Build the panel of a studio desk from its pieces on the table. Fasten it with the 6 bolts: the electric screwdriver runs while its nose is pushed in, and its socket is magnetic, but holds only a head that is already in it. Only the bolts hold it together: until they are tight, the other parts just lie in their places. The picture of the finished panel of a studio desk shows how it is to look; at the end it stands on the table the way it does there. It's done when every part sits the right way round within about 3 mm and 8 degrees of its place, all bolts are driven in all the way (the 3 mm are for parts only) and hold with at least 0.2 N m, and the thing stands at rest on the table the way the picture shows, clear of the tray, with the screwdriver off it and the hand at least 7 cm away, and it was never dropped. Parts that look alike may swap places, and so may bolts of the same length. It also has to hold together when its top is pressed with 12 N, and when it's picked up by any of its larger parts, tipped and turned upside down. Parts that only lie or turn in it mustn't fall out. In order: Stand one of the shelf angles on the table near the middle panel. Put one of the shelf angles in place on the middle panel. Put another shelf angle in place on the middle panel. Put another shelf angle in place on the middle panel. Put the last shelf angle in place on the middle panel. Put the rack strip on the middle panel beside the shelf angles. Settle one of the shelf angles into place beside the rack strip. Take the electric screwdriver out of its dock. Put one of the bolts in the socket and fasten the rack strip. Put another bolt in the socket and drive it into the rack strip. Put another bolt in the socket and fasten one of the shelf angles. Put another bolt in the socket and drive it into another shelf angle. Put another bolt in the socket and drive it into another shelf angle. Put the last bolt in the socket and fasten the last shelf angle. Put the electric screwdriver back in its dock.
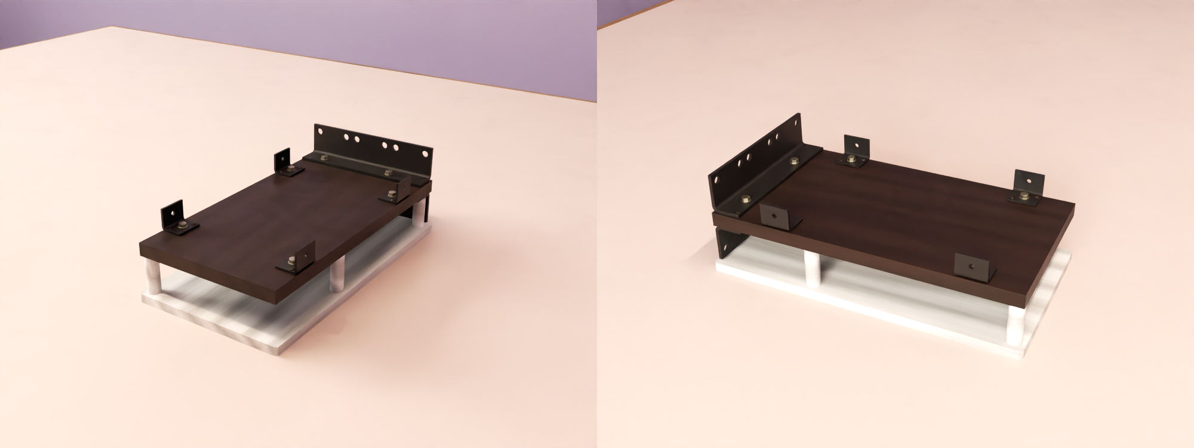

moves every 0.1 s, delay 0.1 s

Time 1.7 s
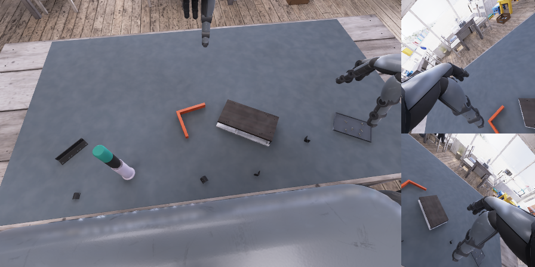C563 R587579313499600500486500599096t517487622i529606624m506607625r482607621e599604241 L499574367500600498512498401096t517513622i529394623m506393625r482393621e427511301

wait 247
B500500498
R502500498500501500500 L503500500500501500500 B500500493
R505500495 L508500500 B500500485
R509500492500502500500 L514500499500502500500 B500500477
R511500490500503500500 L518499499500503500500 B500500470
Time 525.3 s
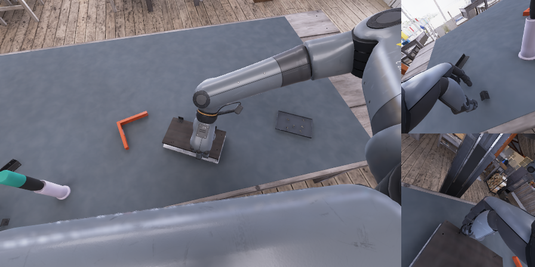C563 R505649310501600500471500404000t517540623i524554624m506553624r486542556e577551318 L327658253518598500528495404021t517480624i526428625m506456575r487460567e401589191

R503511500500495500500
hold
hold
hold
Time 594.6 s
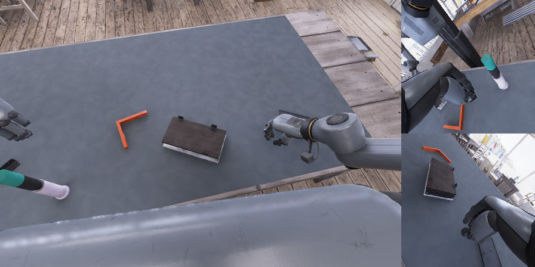C563 R562640316498600499438500578010t517534623i525560624m506560624r487541566e625532256 L382608310499600501426499567000t517460623i524446624m506447624r486457556e372539243

L547508512500512500500
L546511510500514500500
L545514508500515499500e506518522
L544516507501516499500
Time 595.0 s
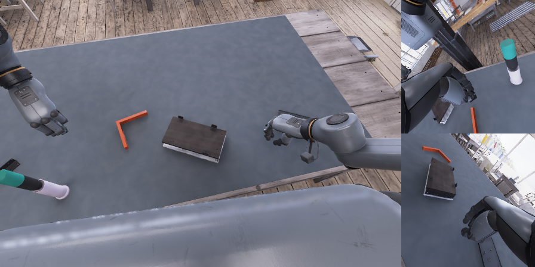C563 R562641317498600499437500578010t517534623i525560624m506560624r487541566e625533256 L405614315499600501443499582000t517460623i524446624m506447624r486457556e374550253

L544517506501517500500
L544517505500517500500
L544517505500517500500
L545518505501518500500e516513531
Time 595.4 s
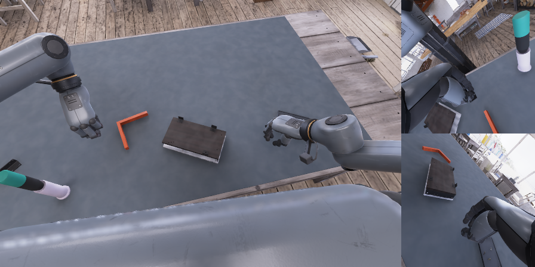C563 R562641317498600499438500578010t517534623i525560624m506560624r487541566e625534255 L425622317500600501466499594000t517460623i524446624m506447624r486457556e379561264

L546518505501518500500e519508533
L546518505500517499500e523506534
L545519505500517499500
L545519504501517500500e529509533
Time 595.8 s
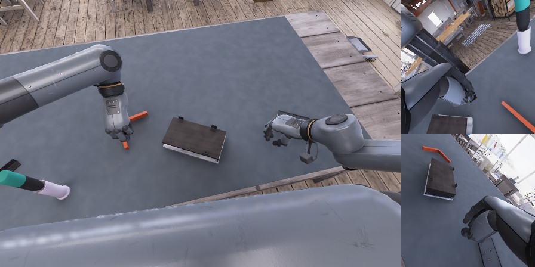C563 R562641316498600499437500578010t517534623i525560624m506560624r487541566e625534255 L445631319501600501493499600000t517460623i524446624m506447624r486457556e389565279

L545518503501517500500e532505533
L544517504501517500500
L543517504500516500500e538502529
L538518503500515500500
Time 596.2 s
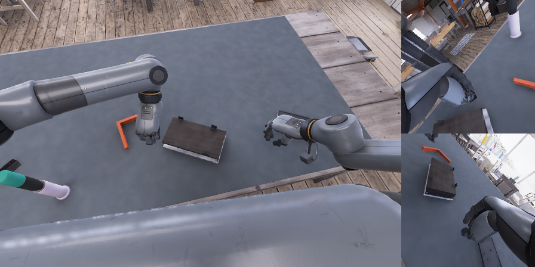C563 R562641316498600499438500578010t517534623i525560624m506560624r487541566e625534255 L465639320500600501518499598000t517460623i524446624m506447624r486457556e405567293

L530518504501513500500
L518520501501507499500
L506519500501502499500
L500512499
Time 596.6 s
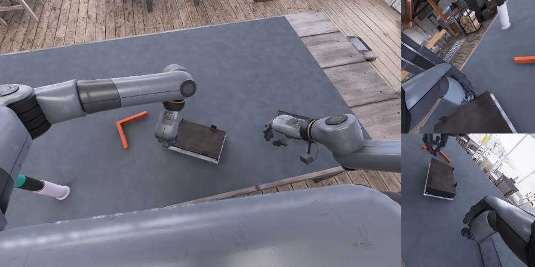C563 R561641316498600499438500578010t517534623i525560624m506560624r487541566e625534255 L473647321501600502530498595000t517460623i524446624m506447624r486457556e414571297

hold
hold
hold
hold
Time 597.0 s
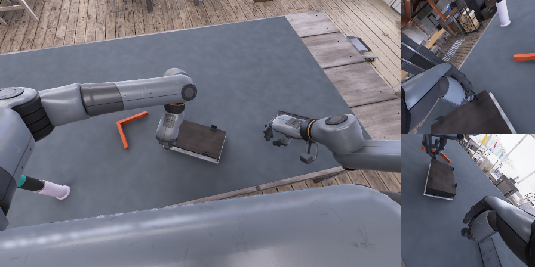C563 R562641316498600499438500578010t517534623i525560624m506560624r487541566e625534255 L473648321501600502530498595000t517460623i524446624m506447624r486457556e415572297

L500500500
hold
hold
hold
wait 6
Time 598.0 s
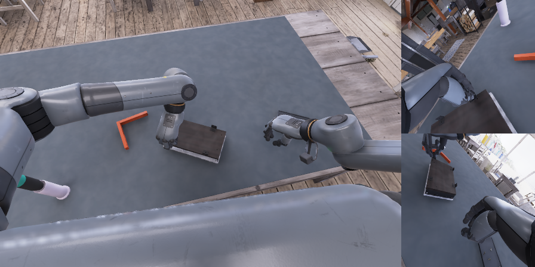C563 R562641317498600499438500578010t517534623i525560624m506560624r487541566e625534255 L474648321501600502530498595000t517460623i524446624m506447624r486457556e415572297

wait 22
L499504501499501501500
L498510501497503502500e509501504
L499510501
hold
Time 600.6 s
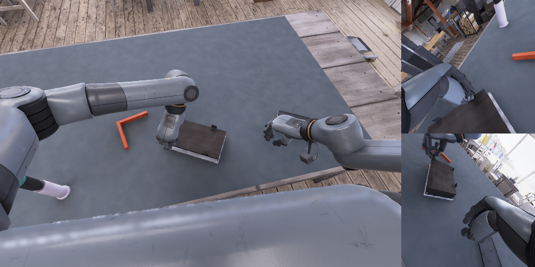C563 R562641317498600499437500578010t517534623i525560624m506560624r487541566e625534255 L473651321499600500532501595000t517460623i524446624m506447624r486457556e417572298

hold
hold
hold
hold
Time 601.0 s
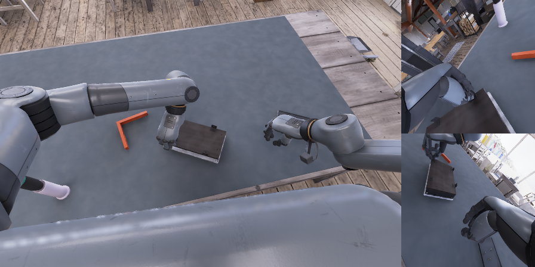C563 R562641317498600499437500578010t517534623i525560624m506560624r487541566e625534256 L473651321499600500532501595000t517460623i524446624m506447624r486457556e418572298

L500501501
L500502500
L500503500
L500503500
L500503500
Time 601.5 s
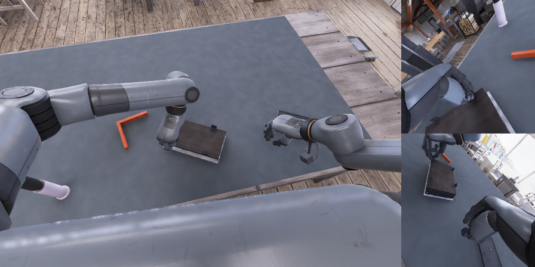C563 R562641317498600499438500578010t517534623i525560624m506560624r487541566e625534255 L473652321499600500532501595000t517460623i524446624m506447624r486457556e418573298

L500503500
L500500500
hold
hold
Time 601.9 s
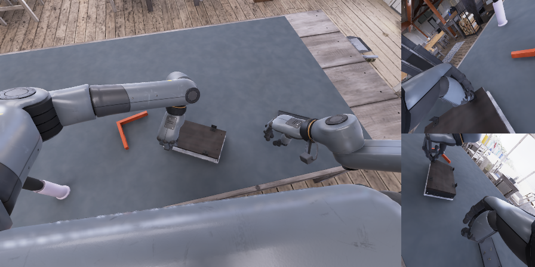C563 R562641317498600499438500578010t517534623i525560624m506560624r487541566e625534255 L473652321499600500532501595000t517460623i524446624m506447624r486457556e418573298

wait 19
L499501500
hold
L500502499
hold
hold
hold
hold
hold
hold
L499502500
Le500512494
hold
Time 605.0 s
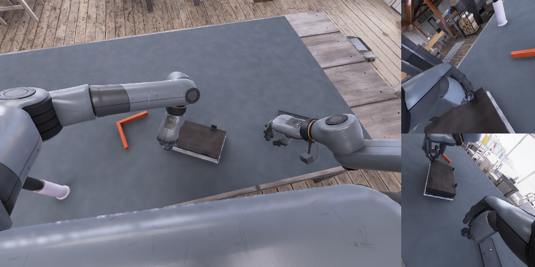C563 R562641317498600499437500578010t517534623i525560624m506560624r487541566e625534256 L473652321499600500532500595000t517460623i524446624m506447624r486457556e418575297

L500501500t502489496i499507498m500505498
Lt501495498i500503499m500502499
Lt500501500i500499500m500499500
Lt500501500m500499500
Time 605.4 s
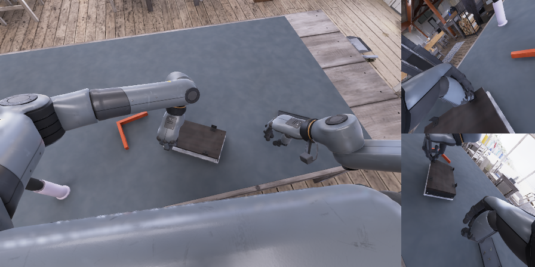C563 R562641317498600499438500578010t517534623i525560624m506560624r487541566e625534256 L473652321499600500532501595000t517460623i524446624m506446624r486457556e418576296

Lt500502500i500498500m500498500
Lt500502500i500498500m500498500
Lt500504500i500496500m500496500
Lt500504500i500498500m500497500
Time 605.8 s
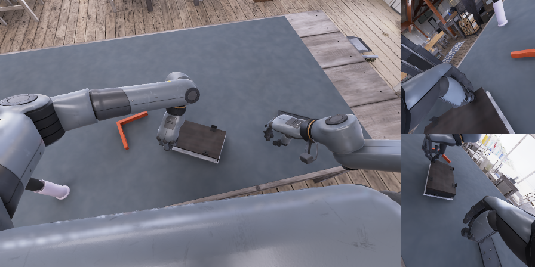C563 R562641317498600499438500578010t517534623i525560624m506560624r487541566e625534255 L473653321499600500532501595002t517462623i524444624m506444624r486457556e418576296

hold
Lt500502500
L500499500
L501493500e498493503
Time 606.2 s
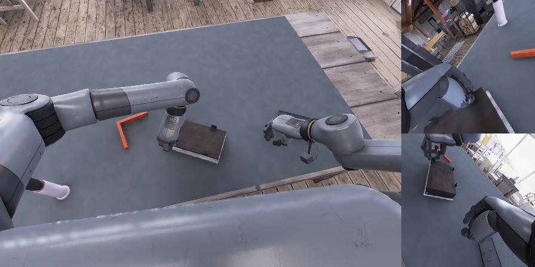C563 R562641317498600499438500578010t517534623i525560624m506560624r487541566e625534255 L473653321499600500532501595007t516466623i525442624m506441624r486457556e418576296

L501485499t500499500i500499500m500499500r500501502e497484507
L506481496t500500501r500502505
L512480491i500498500r500503506
L514483489r500502507
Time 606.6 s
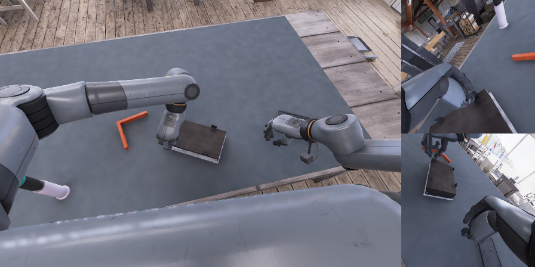C563 R562641316498600499437500578010t517534623i525560624m506560624r487541566e625534255 L475646320499600500532500595008t516466623i525441624m506441624r487458559e417571298

L513487490t500501500r500501505e503490506
L509492494r500500504
L503497498
hold
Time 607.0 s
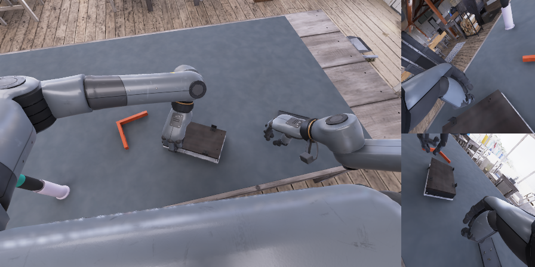C563 R561641317498600499437499578010t517534623i525560624m506560624r487541566e625533256 L480641317499600500532500595010t516466624i525440624m506440624r487460566e418568300

hold
hold
hold
hold
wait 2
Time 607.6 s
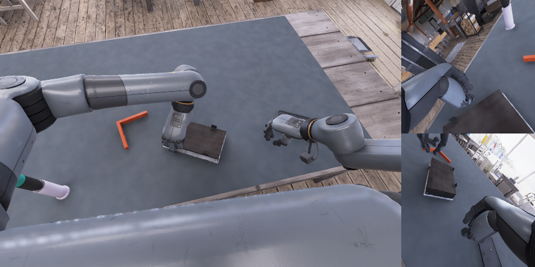C563 R562641317498600499437500578010t517534623i525560624m506560624r487541566e625533256 L480641317499600500532501595010t516467624i525440624m506440624r487460566e418568300

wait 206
L499498500
L496488501500496500500
L492479502500491500500
L482482503500483500500
L473491504500474500500e469491486
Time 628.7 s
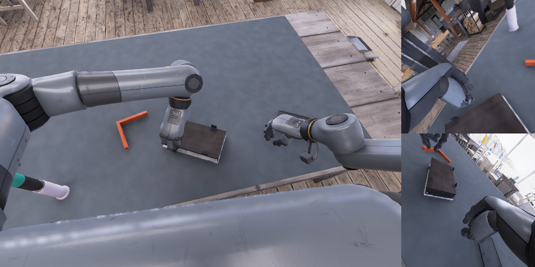C563 R561641316498600499437500578010t517534623i525560624m506560624r487541566e625533255 L477635317499600500523500597010t516467624i525440624m506440624r487460566e411565298

L470496505500470500500
L470496506500470500500
L469497505500470500500
L469498505500470500500
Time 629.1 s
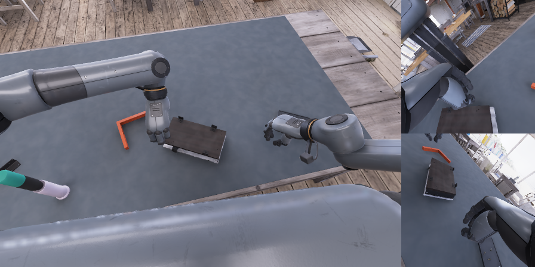C563 R562641316498600499437500578010t517534623i525560624m506560624r487541566e625533255 L464633320499600500479500598010t516467624i525440624m506440624r487460566e397562288

L470498504500470500500
L471498504500470500500e474489474
L470498504500470500500
L470496504500470500500
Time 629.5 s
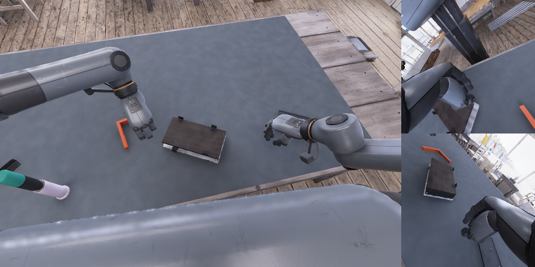C563 R562640316498600499438500578010t517534623i525560624m506560624r487541566e625533256 L450632323499600499437500578010t516467624i525440624m506440624r487460566e385557276

L470496504500470500500
L470496504500470500500
L470497505500470500500e485483472
L470498506501470500500
